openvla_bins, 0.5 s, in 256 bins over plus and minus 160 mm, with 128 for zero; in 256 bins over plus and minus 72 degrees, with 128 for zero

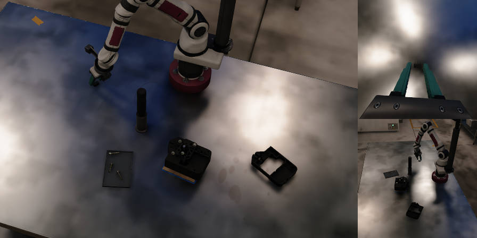R -326 -153 2016, -32 28 90, 76 -50 42, 32. Camera 1568, 5 -60 -80

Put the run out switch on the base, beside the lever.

125 133 140 128 128 127 102
